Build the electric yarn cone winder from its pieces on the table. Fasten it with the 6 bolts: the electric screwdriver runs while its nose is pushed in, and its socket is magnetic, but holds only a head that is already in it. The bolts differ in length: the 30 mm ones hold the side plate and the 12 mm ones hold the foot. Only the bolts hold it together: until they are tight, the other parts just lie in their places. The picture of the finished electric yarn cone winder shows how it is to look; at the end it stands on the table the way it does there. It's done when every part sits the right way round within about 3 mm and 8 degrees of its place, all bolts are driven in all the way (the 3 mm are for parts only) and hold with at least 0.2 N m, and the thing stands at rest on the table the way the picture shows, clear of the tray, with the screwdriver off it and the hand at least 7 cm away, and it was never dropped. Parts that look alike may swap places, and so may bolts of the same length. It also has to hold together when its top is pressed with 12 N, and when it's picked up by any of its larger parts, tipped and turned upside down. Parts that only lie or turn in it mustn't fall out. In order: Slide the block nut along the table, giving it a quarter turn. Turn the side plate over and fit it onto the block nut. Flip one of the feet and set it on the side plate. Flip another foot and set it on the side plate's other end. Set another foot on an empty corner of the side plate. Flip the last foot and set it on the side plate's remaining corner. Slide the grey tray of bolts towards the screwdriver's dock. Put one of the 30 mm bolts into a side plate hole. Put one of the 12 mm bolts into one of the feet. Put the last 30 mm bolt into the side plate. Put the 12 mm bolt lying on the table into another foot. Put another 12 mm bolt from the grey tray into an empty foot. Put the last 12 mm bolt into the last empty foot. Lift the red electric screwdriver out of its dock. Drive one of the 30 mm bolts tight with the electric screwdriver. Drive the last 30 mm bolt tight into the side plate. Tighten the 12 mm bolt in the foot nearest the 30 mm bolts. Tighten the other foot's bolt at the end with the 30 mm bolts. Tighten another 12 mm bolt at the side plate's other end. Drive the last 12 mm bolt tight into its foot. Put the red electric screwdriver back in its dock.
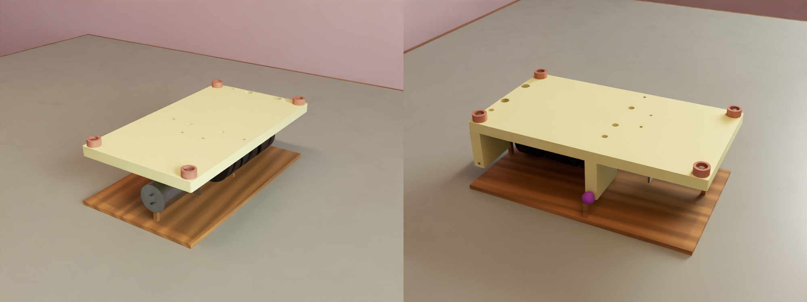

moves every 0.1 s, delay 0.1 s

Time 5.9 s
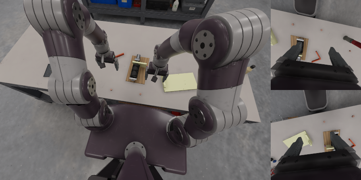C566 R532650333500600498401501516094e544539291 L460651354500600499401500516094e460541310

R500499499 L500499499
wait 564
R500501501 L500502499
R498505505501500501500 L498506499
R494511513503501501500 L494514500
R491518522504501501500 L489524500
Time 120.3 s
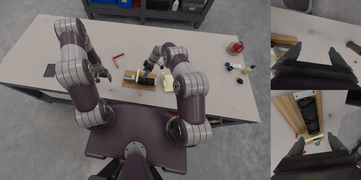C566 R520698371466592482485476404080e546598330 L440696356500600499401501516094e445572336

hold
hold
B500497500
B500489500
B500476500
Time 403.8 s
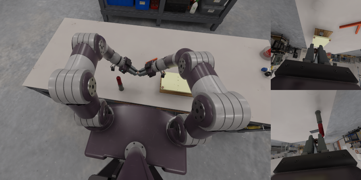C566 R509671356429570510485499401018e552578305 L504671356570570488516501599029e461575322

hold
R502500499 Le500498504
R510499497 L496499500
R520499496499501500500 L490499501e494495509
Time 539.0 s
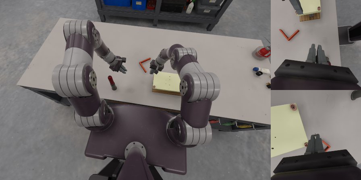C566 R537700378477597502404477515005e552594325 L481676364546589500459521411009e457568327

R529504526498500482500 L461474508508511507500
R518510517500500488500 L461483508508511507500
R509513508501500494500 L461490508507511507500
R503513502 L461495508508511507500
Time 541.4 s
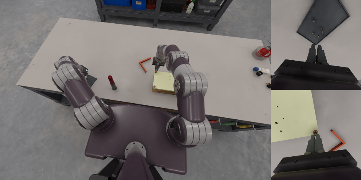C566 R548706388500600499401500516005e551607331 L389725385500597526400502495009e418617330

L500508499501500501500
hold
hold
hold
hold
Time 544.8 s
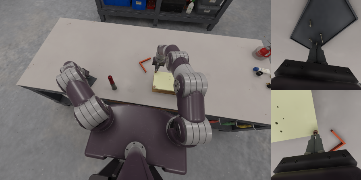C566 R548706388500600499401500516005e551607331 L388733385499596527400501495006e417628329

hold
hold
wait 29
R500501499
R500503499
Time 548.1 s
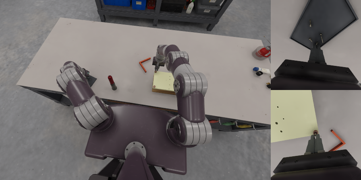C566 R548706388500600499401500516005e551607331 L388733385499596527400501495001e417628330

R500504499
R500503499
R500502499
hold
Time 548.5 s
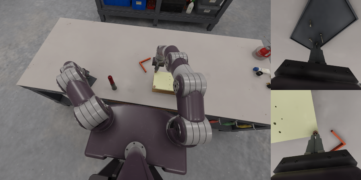C566 R548707388500600499401500516005e551608331 L388733385499596526400501495001e417628330

R501500498
R501501498
hold
R501501499
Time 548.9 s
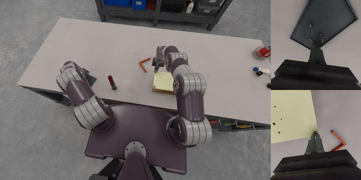C566 R548708388500600499401500516005e551609332 L388733385499596527400501495001e417628330

R500501499
R500501499
R501501499
R501501499
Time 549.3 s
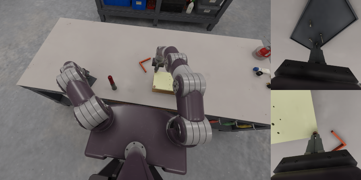C566 R548709388500600499401500516005e551610332 L388733385499596527400501495001e417628330

R501502499
hold
R501501499
hold
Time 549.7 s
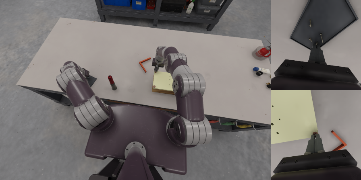C566 R548710388500600499401500516005e551611332 L388733385499596527400501495001e418628330

hold
R501499499
hold
hold
hold
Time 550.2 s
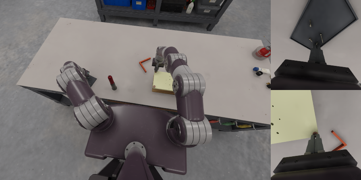C566 R548709388500600499401500516005e551611332 L388733385499596527400501495001e417628330

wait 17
R500500498
hold
hold
R500500498
R501500498
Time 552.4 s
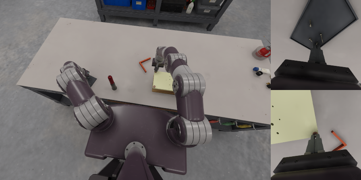C566 R548710388500600499401500516005e551611332 L388733385499596527400501495001e417628330

R502501499
hold
R500500500
R500500499
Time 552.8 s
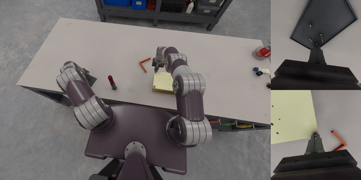C566 R548710388500600499401500516005e551611332 L389733385499596527400501495001e418628330

R500500498
R501500498
R501500499
hold
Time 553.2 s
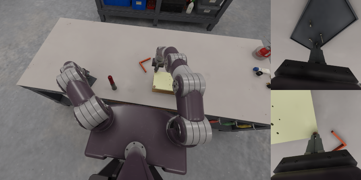C566 R548710388500600499401500516005e551610332 L388733385499596527400501495001e417628330

hold
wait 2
Re500497504
hold
hold
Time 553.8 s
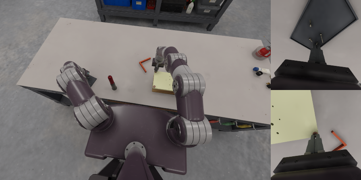C566 R548710388500600499401500516005e551610332 L388734385499596527400501495001e418628330

hold
hold
hold
hold
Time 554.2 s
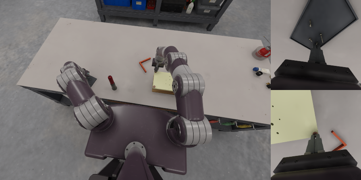C566 R548710388500600499401500516005e551610333 L388734385499596527400501495001e418628330

hold
hold
hold
hold
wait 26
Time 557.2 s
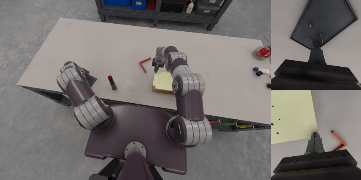C566 R548710388500600499401500516005e551610333 L388734385499596527400501495001e418628330

hold
hold
hold
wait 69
R501500499501500500521
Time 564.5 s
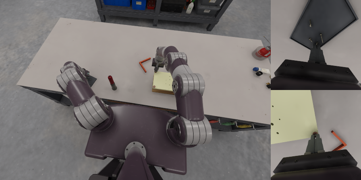C566 R548710388500600499401500516005e551610333 L388734385499596527400501495001e418628330

hold
R501500499500500500500
hold
L501498499
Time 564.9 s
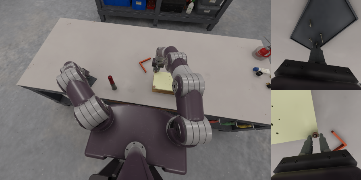C566 R548710388500600499401500516026e551610333 L388734385499596526400501495001e417628330

L501493499
L501485499
L505472498500499499500
L512461496499497497500
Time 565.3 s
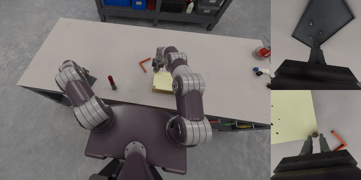C566 R548710388500600499401500516026e551610332 L389728384500596527400501494001e418622330

L523453494498494495500
L533449492497491493500
L538443491496489492500
L540438491495488491500
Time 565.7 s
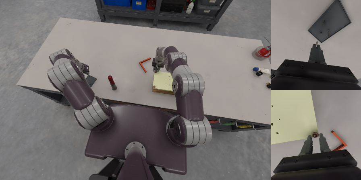C566 R548710388500600499401500516026e551610333 L399710382503597525402507484001e421604330

L540437490495488490500
L540440490495489490500
L541447491495489491500
L541455491494489491500
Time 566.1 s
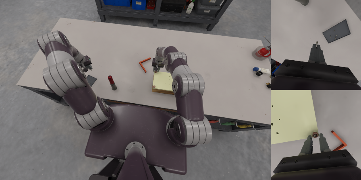C566 R548710388500600499401500516026e550610333 L417683378512597520408518465001e432574326

L541465490494489491500
L540473490494489491500
L540481490493488492500
L540487490493488492500
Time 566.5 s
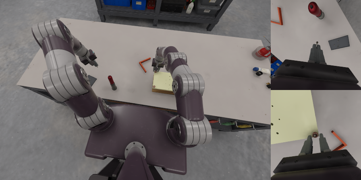C566 R548710388500600499401500516026e550610333 L431672375519597515416524451001e438566323

L541491490493489492500
L540493490493489492500
L540494490493488493500
R500498499 L540495490493488493500
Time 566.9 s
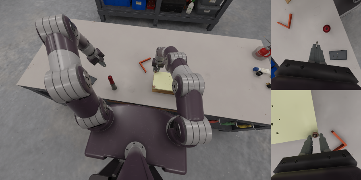C566 R548710388500600499401500516026e550610333 L450668371527596509430526433001e446560321

R500493499 L541496490493489493500
R500488498500500500503 L541498490493489493500
R497482495501500502500 L540503490492489493500
R492479490501500505492 L540510490492489493500
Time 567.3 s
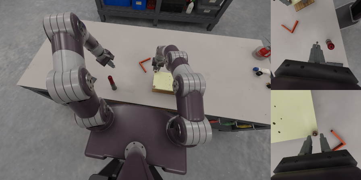C566 R547707388500600500401500516029e550608332 L464668368534594504443524422001e451559321

R483479481501500510500 L540519491492489493500
R473484470502500516490 L540527490492489494500
R468487465502500519500 L539536490492489494500
R468487464502500519496 L539544490492489494500
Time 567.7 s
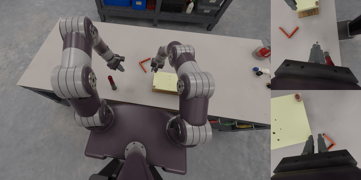C566 R536699377479598503403479516017e551592327 L482679364542591498460517410001e459568328

R469488464502500520500 L539550491491489495500
R469489464502500520497 L539553491491489495500
R471493469502500517500 L539550491492489495500
R473499476502499514500 L537543491492489495500
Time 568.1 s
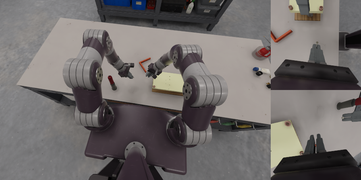C566 R525695365457590507411456515010e551587321 L497698361548588493473507404001e465582335

R477508485501499510500 L529532492493491496500
R481515493 L520521495496494497500
R486516498500500502500 L511510497498497498500
R491513499
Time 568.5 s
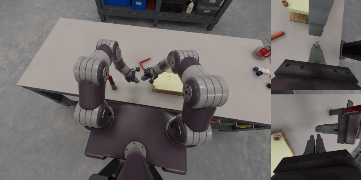C566 R516699360447585508417447513010e550590318 L507710359552585491483499401001e472597338

R495507499
hold
hold
hold
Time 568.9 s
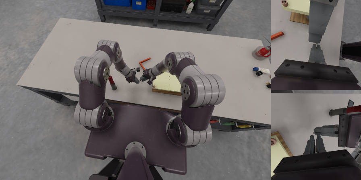C566 R514702360447584508417446514010e548594319 L508711358553584491484499401002e472598338

hold
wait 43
R500502499
R499505499
R499507499
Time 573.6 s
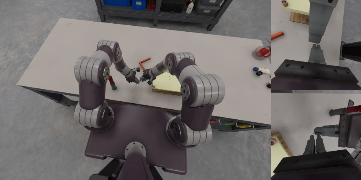C566 R514703360447584508417446514010e548594319 L508711358553584491484499401002e472598338

R498508499
R498507499
R498505499
R498503499
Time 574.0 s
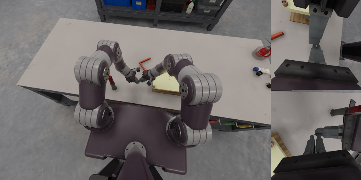C566 R513706360447584508417446514010e548597319 L508711358553584491484499401002e472598338

R498502499
hold
R500500499
R501500499500500500490
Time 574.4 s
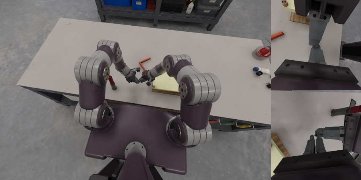C566 R512707360447584508417446513010e547599320 L508711358553584491484499401002e472598338

hold
R500499499
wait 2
R500499499
hold
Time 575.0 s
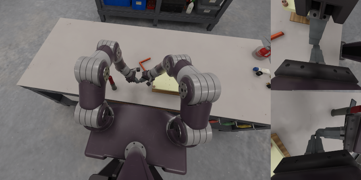C566 R512707360447584508417446514005e547599320 L508711358553584491484499401000e472598338

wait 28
R500499499500500500514 L500499499500500500514
R500499499500500500505 L500499499500500500509
hold
hold
R502497499 L498497499
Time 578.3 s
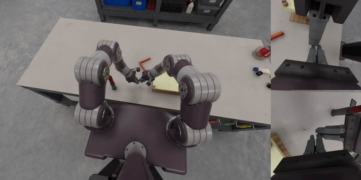C566 R512707360447584508417446514009e547599320 L508711358553584490484499401008e472598338

R505491498 L492491500502501501500
R511486496500500498500 L483481501504503503500
R520482494499500494500 L472469503505505504500
R528484491498500488500 L465458504506507505500
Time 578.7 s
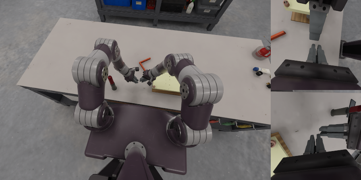C566 R515704360448585508416447514009e548596319 L504707359551585492482502402008e470593337

R535491488497500480500 L461449505507507506500
R540497486495500474500 L460446505507507506500
R541498486495500473500 L460447505506508506500
R536501488496499475500 L460452505505508507500
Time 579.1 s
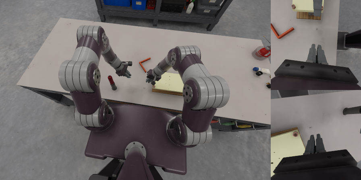C566 R529700355471596503406471516009e549584319 L488687361545589497473510404008e461574331

R526506492498499481500 L461459505505508507500
R517511495499500488500 L461467505505508507500
R508513497499500494500 L460476505505508507500
R503511498 L460484504505508507500
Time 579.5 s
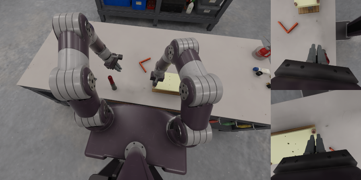C566 R541703352498600499401498516009e546582323 L472670364536593501461516409008e455559323

R501506498 L460492504505508508500
L460497505505507508500
L460500505505507508500
L460501505505508508500
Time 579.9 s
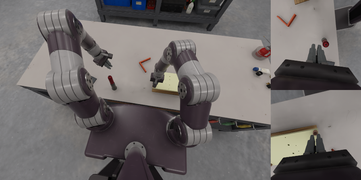C566 R542706351500600499401500516009e545584324 L453666366526596505449518416008e447557320

L460502505505508508500
L460503505504508508500
L460504505504508508500
L460508505504508508500
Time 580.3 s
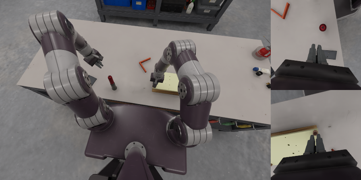C566 R542706351500600499401500516009e545584324 L438667369518598509439518423008e443558320

L459514505504508508500
L459521505504508509500
L459529504504508509500
L460538504504508509500
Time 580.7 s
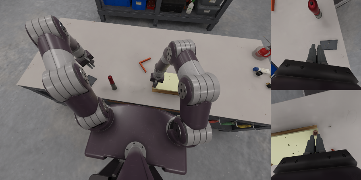C566 R542706351500600499401500516009e545584324 L421673371509599513429515432008e436563322

L461548504504507509500
L461555504503507509500
L460559504503508509500
L460559505503508509500
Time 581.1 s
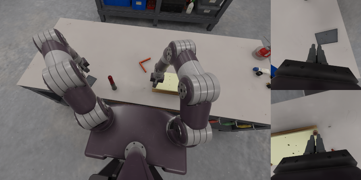C566 R542706351500600499401500516009e546584324 L404692373500599516420510440008e426580328

L461555504503507509500
L466549503503506509500
L476542502503505507500
L486535501
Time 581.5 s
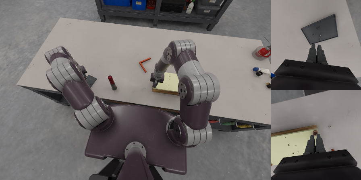C566 R542706351500600499401500516009e546584324 L389716375492598520414503450008e418603330

L494525499501501503500
L499515499
L501506499501500501500
hold
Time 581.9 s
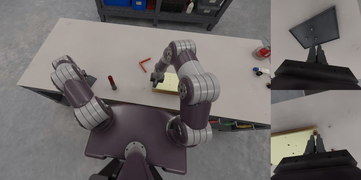C566 R542706351500600499401500516009e546584324 L385728376488597521412500452008e416615330

hold
hold
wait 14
L501501499
L501503499
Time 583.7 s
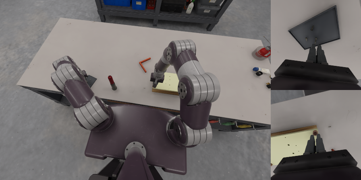C566 R542706351500600499401500516009e546584324 L385728376488597522412500452008e416616330

L502504499
L502504499
L502504500
L502504500
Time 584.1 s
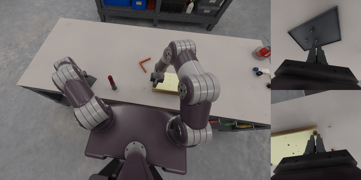C566 R542706351500600499401500516009e546584324 L385730376488597522412500452008e416618330

L502504499
L501504499
L501503499
L501502499
